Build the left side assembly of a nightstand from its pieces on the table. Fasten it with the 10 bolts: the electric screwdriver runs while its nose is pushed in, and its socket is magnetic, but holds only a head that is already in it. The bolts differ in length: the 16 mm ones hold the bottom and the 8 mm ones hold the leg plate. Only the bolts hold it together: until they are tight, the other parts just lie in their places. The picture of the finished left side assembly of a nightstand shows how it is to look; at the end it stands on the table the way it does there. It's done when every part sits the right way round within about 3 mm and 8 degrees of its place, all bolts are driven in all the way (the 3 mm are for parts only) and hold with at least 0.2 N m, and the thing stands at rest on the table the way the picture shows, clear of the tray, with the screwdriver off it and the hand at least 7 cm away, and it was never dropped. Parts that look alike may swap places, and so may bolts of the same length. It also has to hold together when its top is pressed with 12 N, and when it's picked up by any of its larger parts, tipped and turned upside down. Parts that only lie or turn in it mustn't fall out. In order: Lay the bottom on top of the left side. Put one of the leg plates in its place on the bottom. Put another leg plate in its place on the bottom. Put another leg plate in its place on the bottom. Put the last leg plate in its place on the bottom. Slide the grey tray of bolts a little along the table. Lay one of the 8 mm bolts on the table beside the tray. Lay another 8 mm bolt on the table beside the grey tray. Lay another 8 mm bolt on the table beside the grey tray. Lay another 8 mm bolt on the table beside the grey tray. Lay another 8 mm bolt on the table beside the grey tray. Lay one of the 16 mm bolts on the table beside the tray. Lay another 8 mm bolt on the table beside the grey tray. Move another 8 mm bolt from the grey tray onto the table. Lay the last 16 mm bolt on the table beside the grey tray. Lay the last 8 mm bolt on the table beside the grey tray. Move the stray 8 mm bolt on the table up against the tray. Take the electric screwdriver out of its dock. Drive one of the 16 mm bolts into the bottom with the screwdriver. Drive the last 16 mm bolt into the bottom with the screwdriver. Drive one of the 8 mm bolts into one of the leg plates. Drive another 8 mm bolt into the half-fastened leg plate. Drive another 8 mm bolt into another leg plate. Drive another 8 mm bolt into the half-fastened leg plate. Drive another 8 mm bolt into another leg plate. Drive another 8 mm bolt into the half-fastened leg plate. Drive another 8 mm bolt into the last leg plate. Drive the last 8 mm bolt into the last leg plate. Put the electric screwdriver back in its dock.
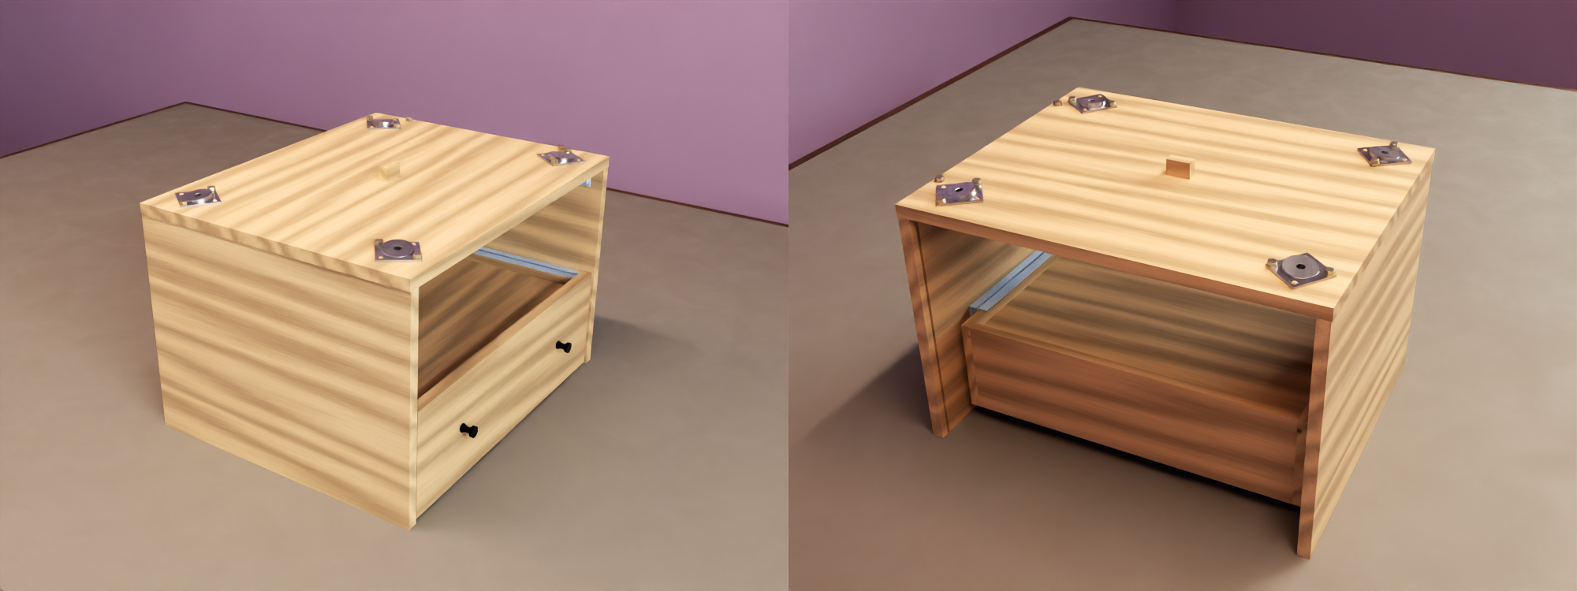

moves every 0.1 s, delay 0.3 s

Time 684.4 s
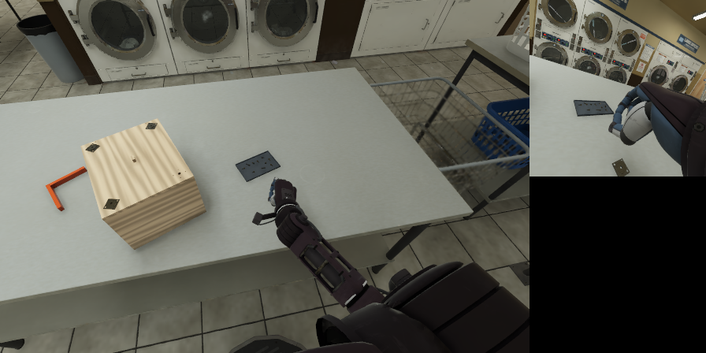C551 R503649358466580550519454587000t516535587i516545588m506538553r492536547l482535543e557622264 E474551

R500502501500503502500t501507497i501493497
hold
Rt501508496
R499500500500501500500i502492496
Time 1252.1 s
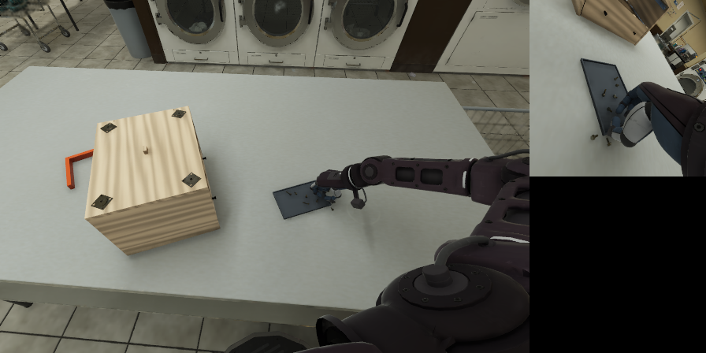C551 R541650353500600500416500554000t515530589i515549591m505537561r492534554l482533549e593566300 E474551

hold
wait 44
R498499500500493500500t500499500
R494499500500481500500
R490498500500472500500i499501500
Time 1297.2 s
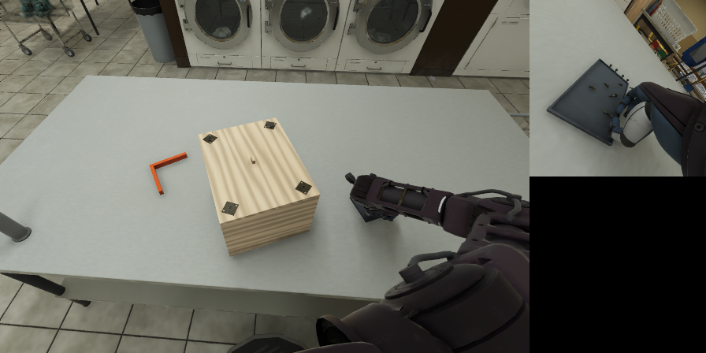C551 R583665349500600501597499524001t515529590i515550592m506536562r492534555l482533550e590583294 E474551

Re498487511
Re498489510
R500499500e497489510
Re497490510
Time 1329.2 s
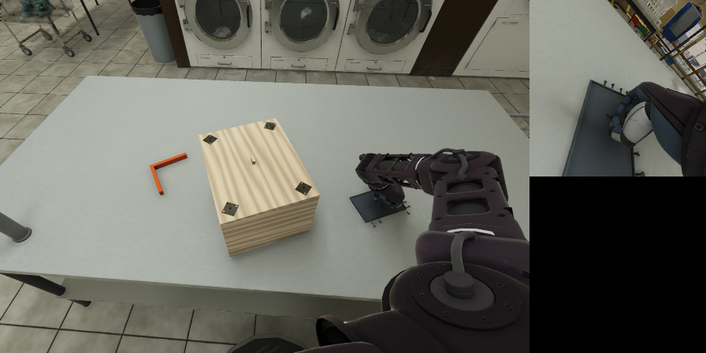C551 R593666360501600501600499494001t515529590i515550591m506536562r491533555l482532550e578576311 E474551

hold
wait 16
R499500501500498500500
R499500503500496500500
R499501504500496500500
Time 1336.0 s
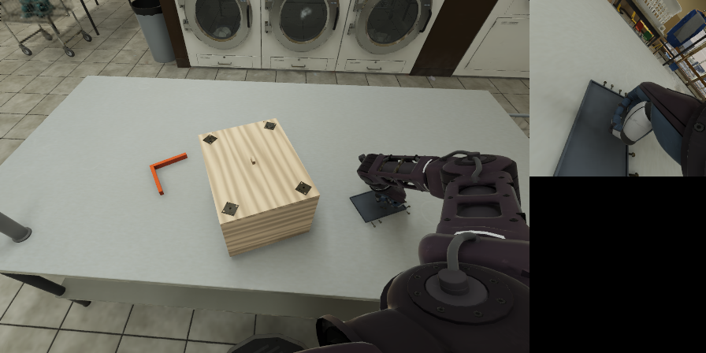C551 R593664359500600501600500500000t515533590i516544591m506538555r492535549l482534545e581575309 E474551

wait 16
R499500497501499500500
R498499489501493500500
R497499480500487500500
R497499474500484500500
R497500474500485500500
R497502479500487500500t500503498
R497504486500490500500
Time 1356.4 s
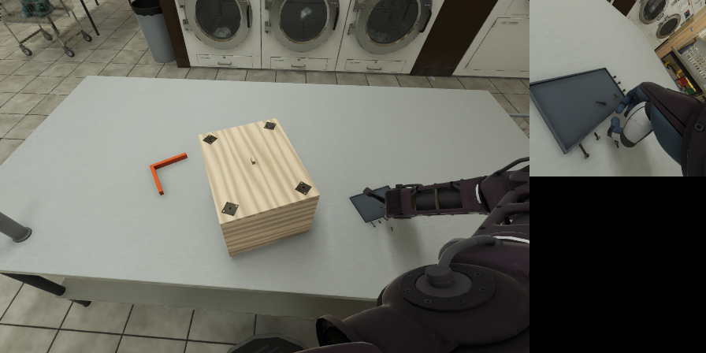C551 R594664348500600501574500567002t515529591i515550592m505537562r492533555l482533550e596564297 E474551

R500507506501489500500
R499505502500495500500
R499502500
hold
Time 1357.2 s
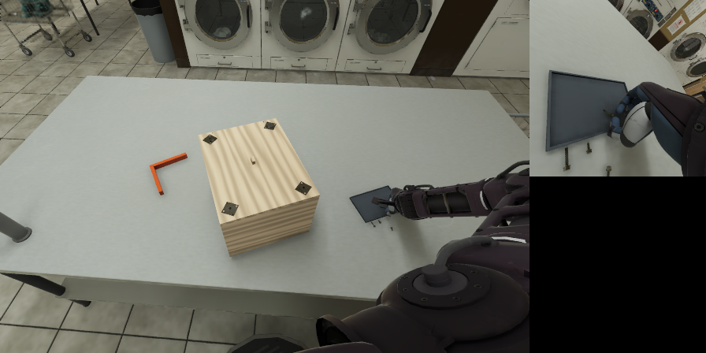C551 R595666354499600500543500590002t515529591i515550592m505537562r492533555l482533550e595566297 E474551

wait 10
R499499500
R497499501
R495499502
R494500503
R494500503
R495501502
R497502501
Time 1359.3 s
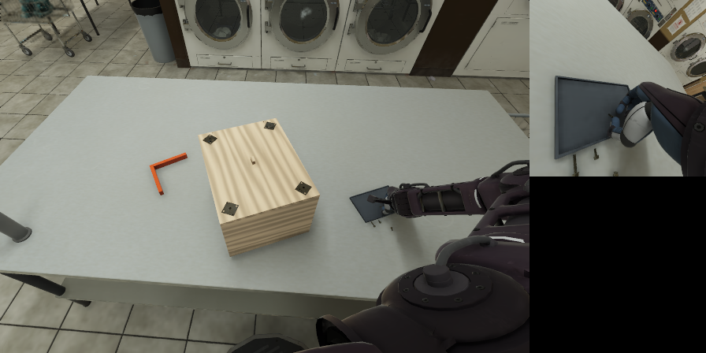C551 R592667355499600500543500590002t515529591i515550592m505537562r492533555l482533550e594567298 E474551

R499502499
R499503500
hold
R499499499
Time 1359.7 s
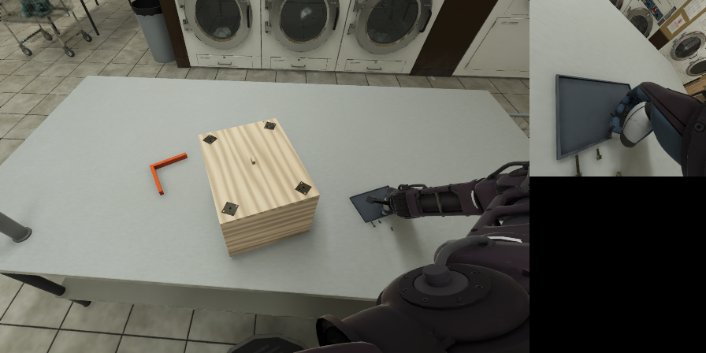C551 R592668355499600500544500590002t515529591i515550592m505537562r492533555l482533550e594568298 E474551

hold
hold
hold
hold
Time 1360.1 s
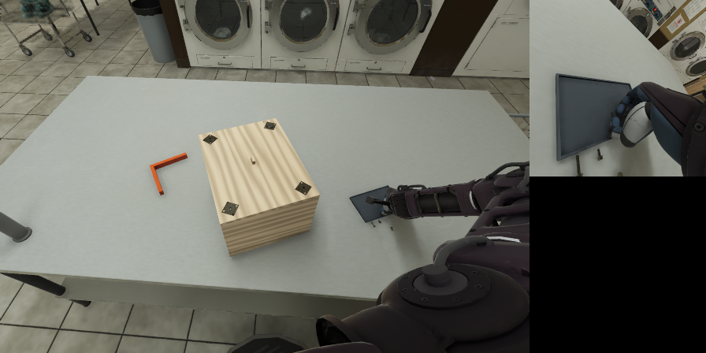C551 R592668355499600500544500590002t515529590i515550591m505537562r492533555l482533550e594568298 E474551

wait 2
Ri499500500
hold
R500500499t500505500i500495500
hold
Ri501495500
Rt500503500i501495500
Rt500501500i500498500
Rt500501498i500499499
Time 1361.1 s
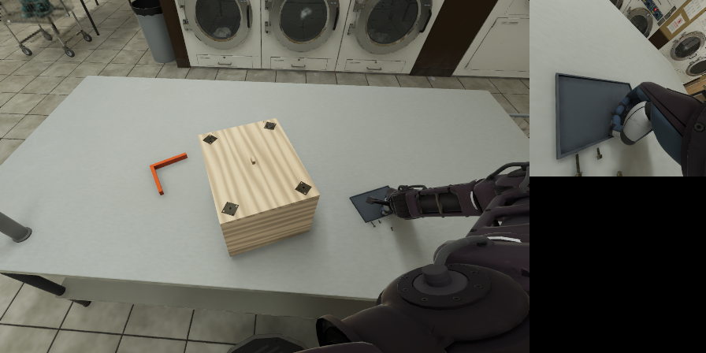C551 R592668355499600500544500590000t515533591i516546592m505537562r492533555l482533550e594568298 E474551

R499501500t500503497i500498498m500500497r500500498l500500498
Ri501497498l501500498
Rt500503499r500500497
Rm500500497l501500498
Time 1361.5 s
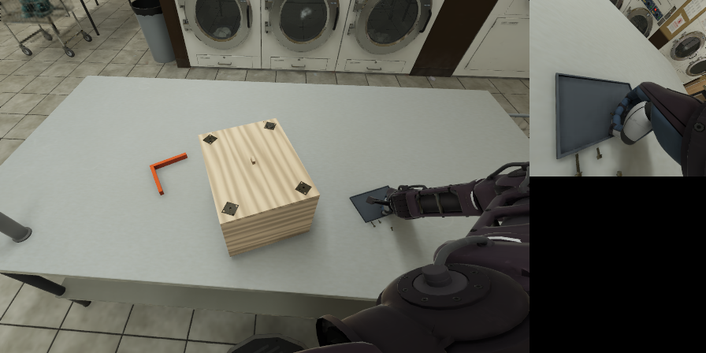C551 R592668355499600500544500590000t515533590i516545591m505537562r492533555l482533550e594568298 E474551

Rr500500498
Rt501503499i500497499m500500497r500500498l500500498
R499500499
Rr500501498l500501499
Rl500501499e504507492
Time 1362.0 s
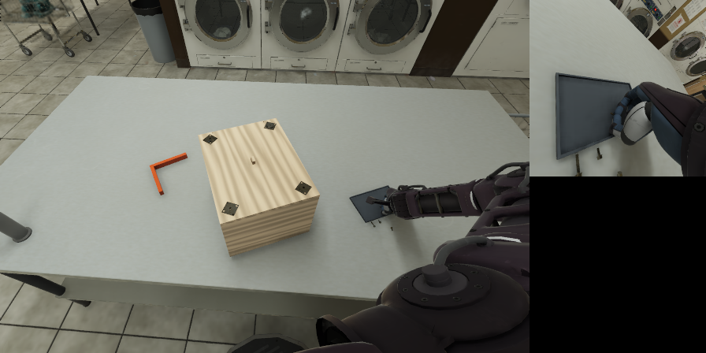C551 R592669355499600500544500590000t514534590i516544591m505537557r492533552l483533547e594568298 E474551

R499500500
R500499499r500501499
R499497500501499500500
R499494500
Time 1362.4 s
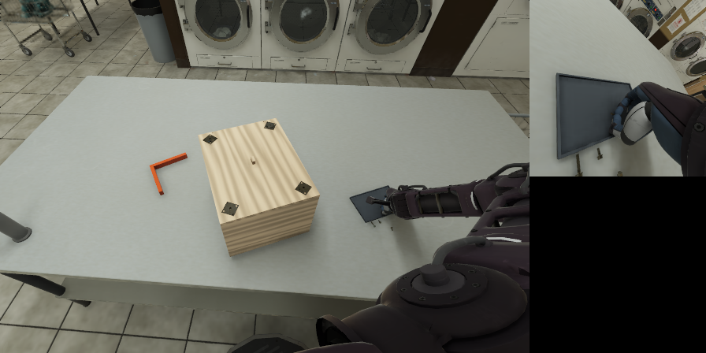C551 R592668355499600500544500590000t515534590i516544591m505537555r492534550l482534545e594569297 E474551

R500492500
R502492499
R503493498
R504493497
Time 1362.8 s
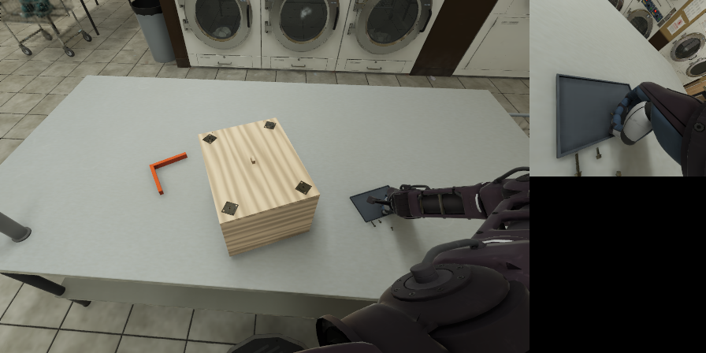C551 R592667355499600501543499590000t515534590i516544591m505537555r492535549l482534545e595568296 E474551

R503495498
hold
hold
hold
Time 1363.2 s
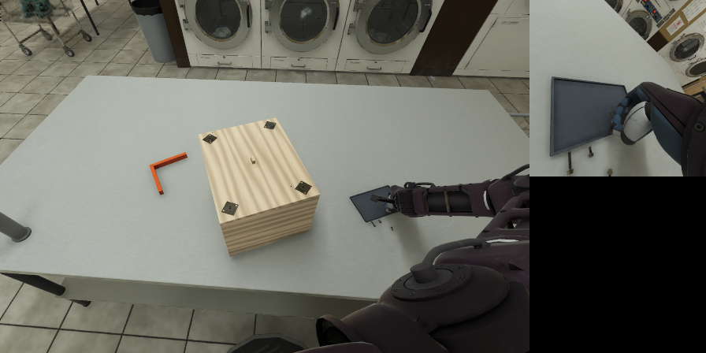C551 R593664355499600501543499590000t515534590i516544591m505537555r492535549l482534545e597565295 E474551

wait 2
R499500499500501500500
R499500497500506500500t501503499
R498500494500513500500
R497500492500517500500
R497500491499517499500
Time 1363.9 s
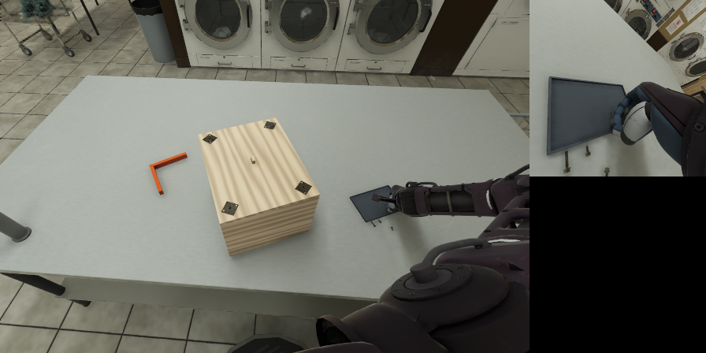C551 R594664354499600501544499590000t515534590i516544591m505537555r492535549l482534545e597565295 E474551

R498500491499517499500
R498499492500518500500
R497499492500518500500
R497500492500518500500
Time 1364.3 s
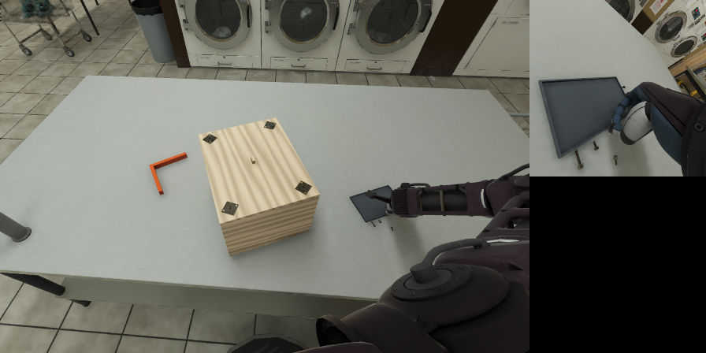C551 R593664351500600501564500577000t515534590i516544592m505537555r492535549l482534545e596566295 E474551

R497500492500518500500
R497500492500517500500
R498500492500517500500
R498500493500517500500
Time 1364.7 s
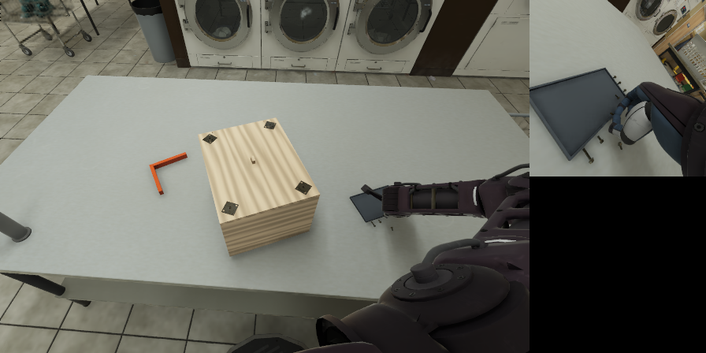C551 R593664348500600501582500557000t515534590i516544591m505537555r492535549l482534545e596567296 E474551

R498502495499514500500
R498505496499509500500
R498507498500504499500
R499507499
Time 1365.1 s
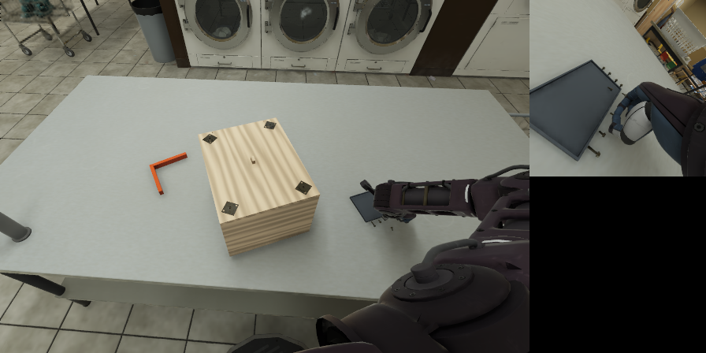C551 R593664345500600501593500536000t515534590i516544591m505537555r492535549l482534545e594569297 E474551

R499507499
R500506499500500500500
R500504500
hold
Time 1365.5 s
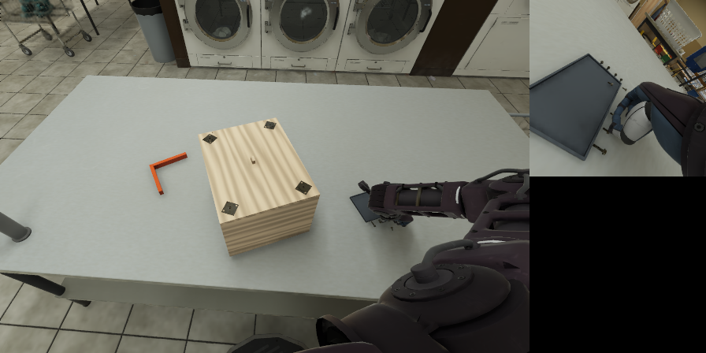C551 R592667345501600501595499530000t515534590i516544591m505537555r492535549l482534545e593572297 E474551

hold
hold
hold
hold
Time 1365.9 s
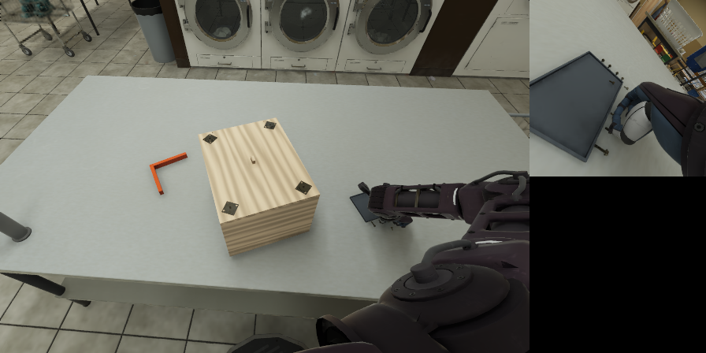C551 R593668345500600501595499530000t515534590i516544591m505537555r492535549l482534545e592574298 E474551

Rt500501500i500498499
Rt500501500i500499500
Rt500498500i500502500
Rt500497500i500503500
hold
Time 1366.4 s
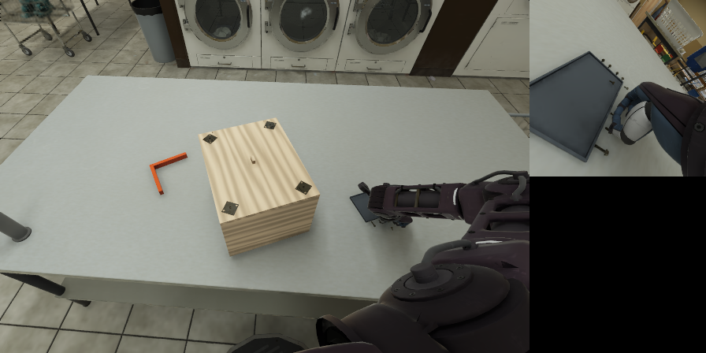C551 R593668345500600501595500530000t515534590i516544592m505537555r492535549l482534545e592574298 E474551

hold
hold
Rt501498500
hold
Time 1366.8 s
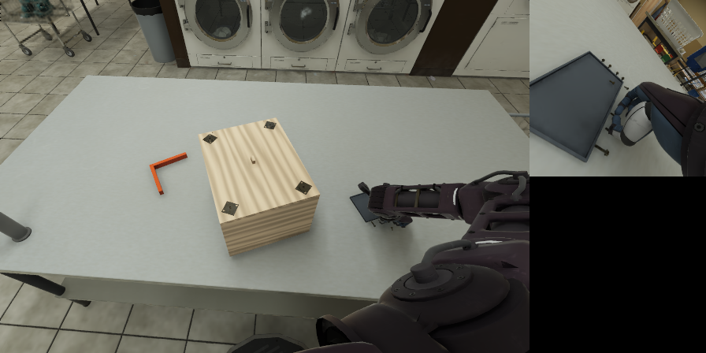C551 R592668345500600501595500530000t515532590i516547592m505537555r492535549l482534545e592574298 E474551

hold
hold
hold
hold
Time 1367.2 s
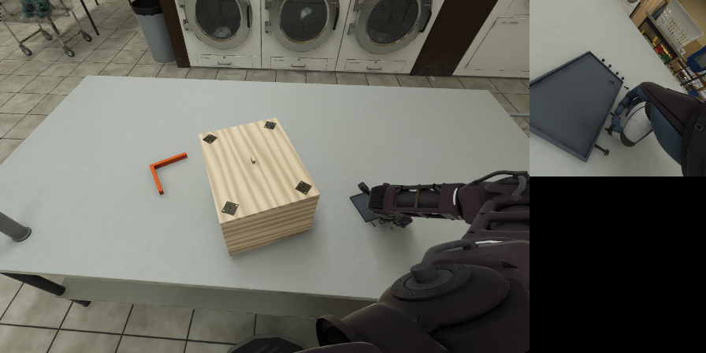C551 R592668345500600501595500530000t515530590i516547592m505537555r492535549l482534545e592574298 E474551

R499499499t500500501
R499495500
R502491502t500498501i500502500
R506489507500501500500t500499500i500503500m500500502r500500502l500500501
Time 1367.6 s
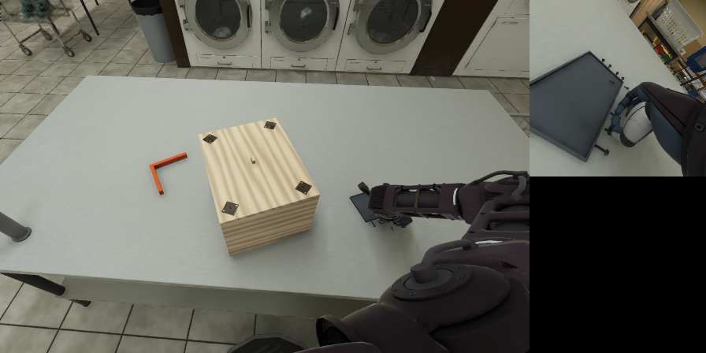C551 R592668345500600501595500530000t515530590i516547592m505537555r492535549l482534545e592574298 E474551

R513490513i499502500m500499504l500499502
R521492520500501500500t499500500m500500505l500498503
R523496522500502500500m500500504r500500502
R518502518m500500502l501499502
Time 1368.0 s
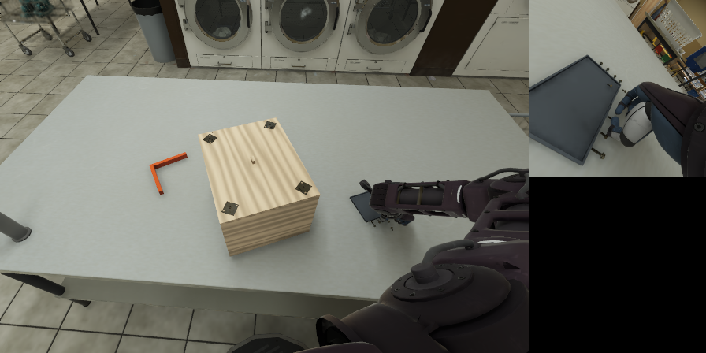C551 R594666346500600500595500530001t515529591i516549592m505537556r492535550l482534545e593572298 E474551

R510505512m500500502
R503503505r500500502
R500500501l500501501
hold
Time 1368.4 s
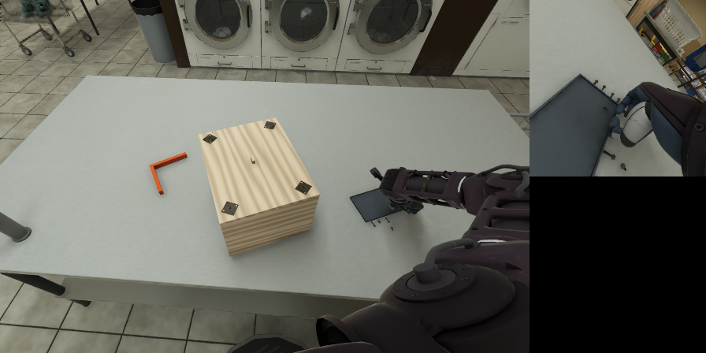C551 R602664354500600500596500528001t514529591i515550592m505536561r492535552l482532548e591573299 E474551

Rr500500501
Rl500500501
hold
Rr500499501
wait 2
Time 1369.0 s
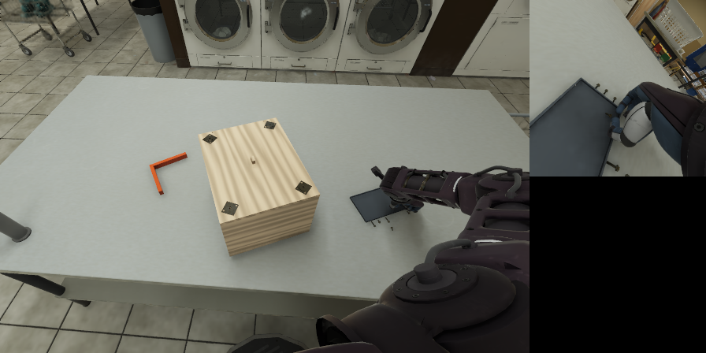C551 R603665355500600500596500528001t514529591i515550592m505536562r492534555l482532550e590574300 E474551

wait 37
R499500501501499500500
R499501504501498500500
R498501505500497500500
R497501504
R498501502500498500500
R499502501e496500503
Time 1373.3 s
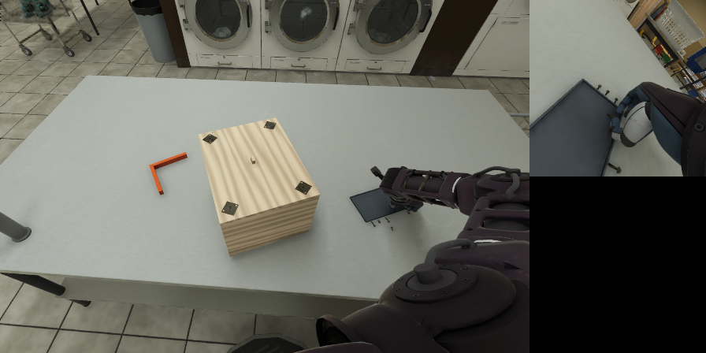C551 R603666357500600501595500530001t514529591i515550592m505536562r492534555l482532550e590575300 E474551

R499502500
R498502500
R499503499
R500503499
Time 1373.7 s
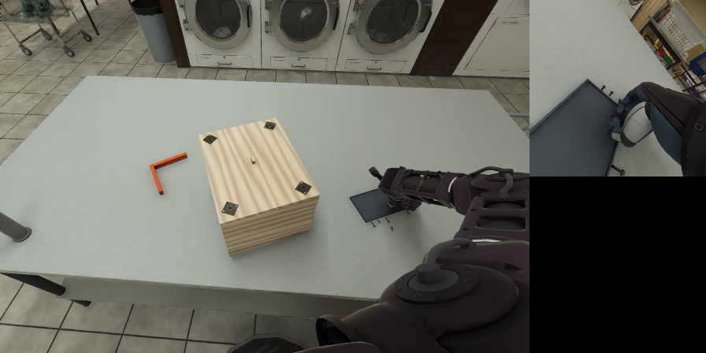C551 R603667358500600501595500532001t514529591i515550592m505536562r492534555l482532550e589576300 E474551

R499502499
R499499499i500501500
hold
hold
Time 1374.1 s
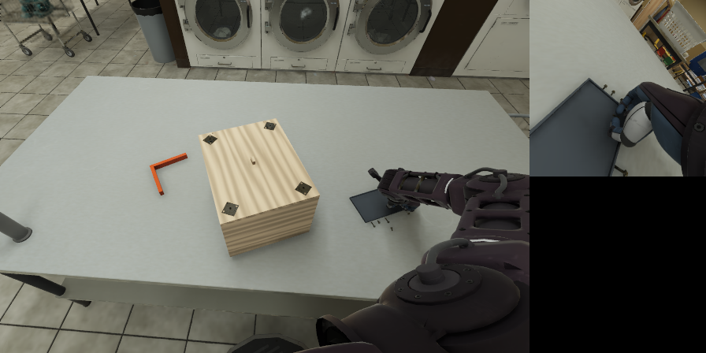C551 R603668358500600501595500532001t514529591i515549591m505536562r492534555l482532550e588577301 E474551

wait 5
R498500500
Rt500505499i500495500
hold
Rt500505500
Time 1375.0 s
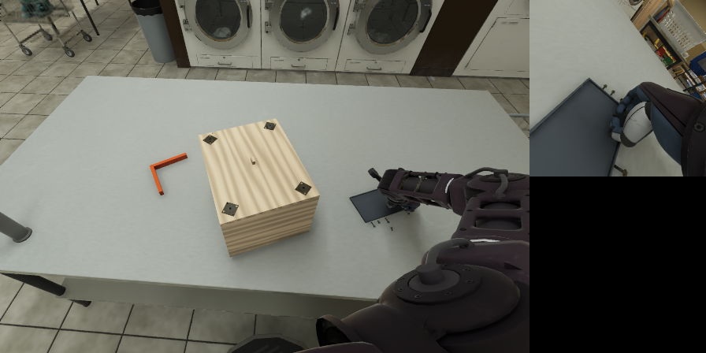C551 R602668358500600501595500532002t514529591i515550591m505537562r492534555l482532550e588577301 E474551

Rt500503500i500495500
Rt500503500
R499500499t500500499i500499499
Rt501502497i501498497m500500498r500500498l500500498
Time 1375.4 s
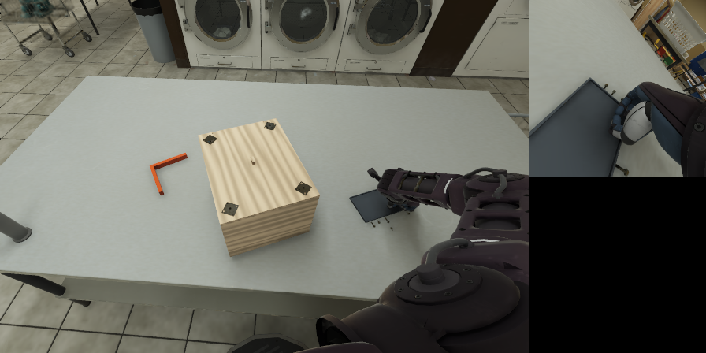C551 R602669358500600501595500532000t514533590i516546592m505537562r492534555l482532550e588577301 E474551

Rm500500497
R500499500500500499500t501504499i501496499r500500497l501500498
Rm500500497l501500498
R499499499r500500498
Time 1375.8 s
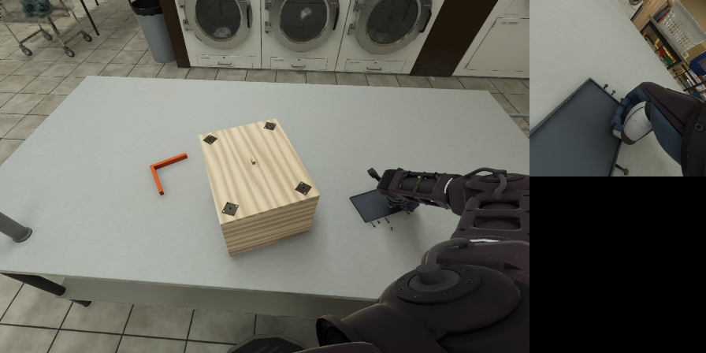C551 R602669358500600501595500532000t514534590i516545591m505537562r492534555l482532550e588577301 E474551

Ri500497498m500500497r499500498l500500498
hold
Rr500501498l500501499e501510492
Rt500503498l500501499
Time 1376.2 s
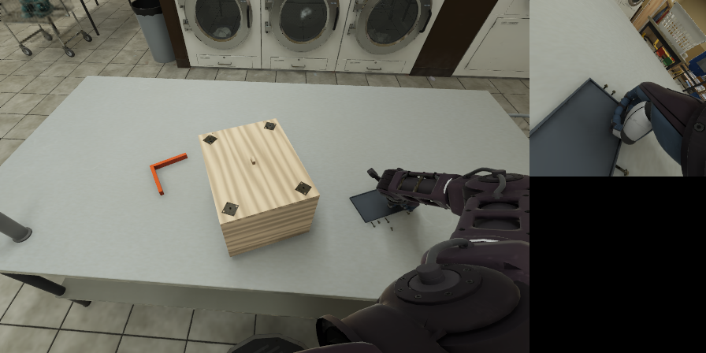C551 R602668358501600501595499532000t515534591i516544592m505537558r492534552l483533547e588577301 E474551

R500499499r500501499
R499496500l500501499
R499493500
R499492499
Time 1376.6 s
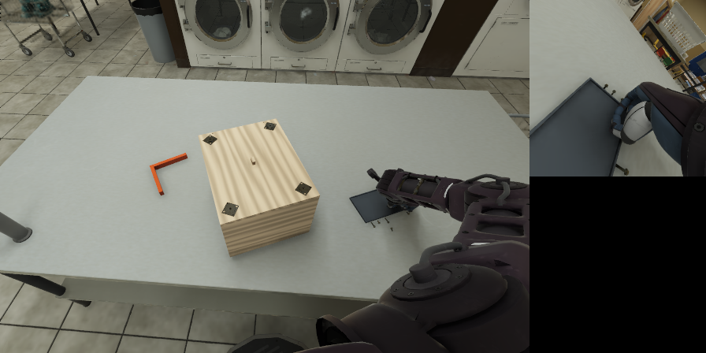C551 R602669358501600501595499532000t515534591i516545592m505537556r492534550l482533546e588579299 E474551

R500493497
R501493494
R502494493
hold
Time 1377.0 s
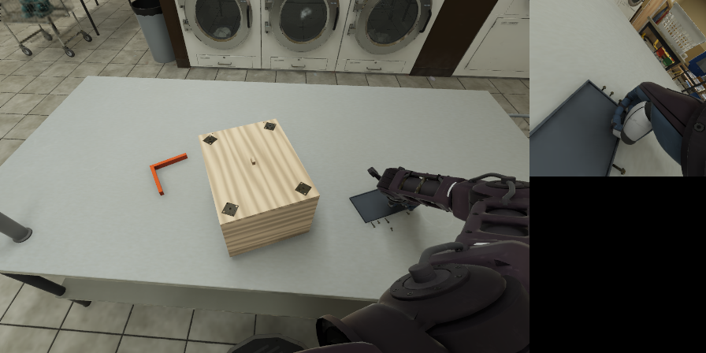C551 R602667358501600501595499532000t515534591i516545592m505537556r492535550l482534545e589578299 E474551

hold
hold
hold
hold
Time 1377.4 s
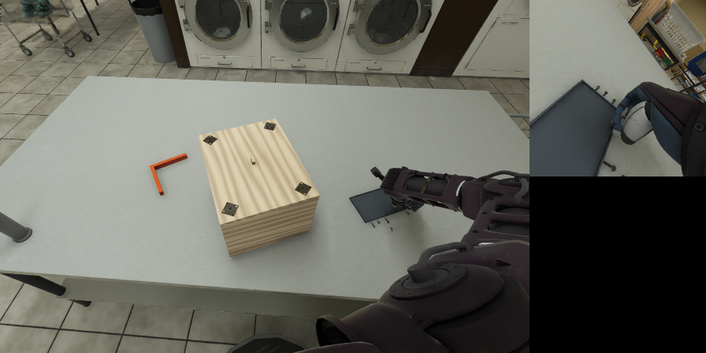C551 R603665356501600501595499532000t515534591i516545592m505537556r492535550l482534545e591575298 E474551

R499499499
R494499493500501500500
R487498484
R485500480500501500500
R488503483
R492506490499501501500
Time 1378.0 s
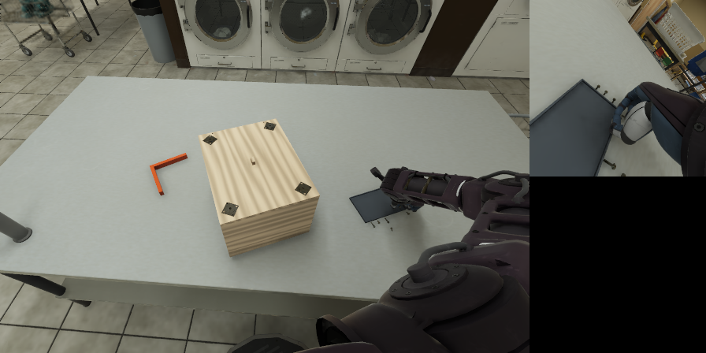C551 R602665355501600501595499531000t515534591i516545592m505537556r492535550l482534545e592575297 E474551

R496507496
R498508499
R499507500
R499504500
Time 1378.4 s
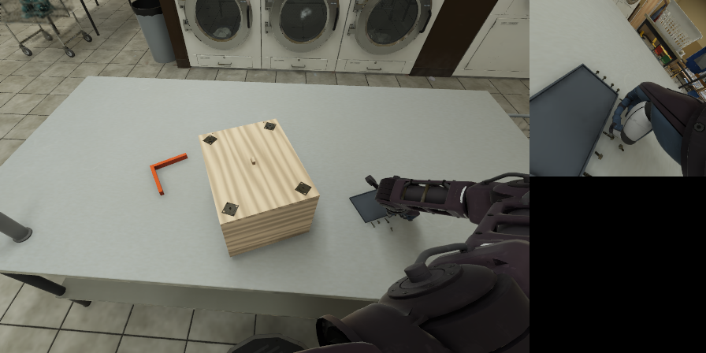C551 R597666348500600501595500530000t515534591i516545592m505537556r492535550l482534545e593574296 E474551

hold
hold
hold
hold
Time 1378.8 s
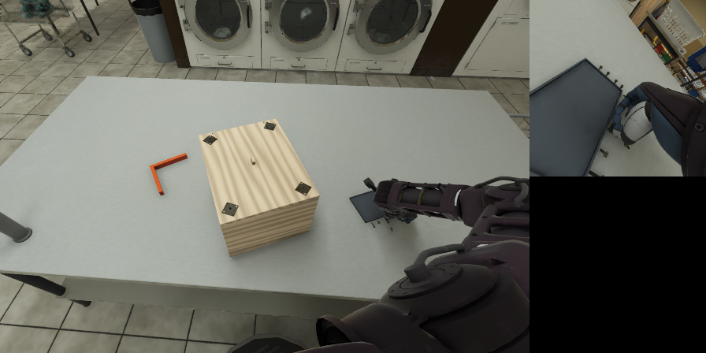C551 R597669348500600500595500530000t515534591i516545592m505537556r492535550l482534545e592576296 E474551

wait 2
Rt500501499i500499499
Rt500499500i500501500
Rt500497500i500503500
Rt500497500
Rt500498500
hold
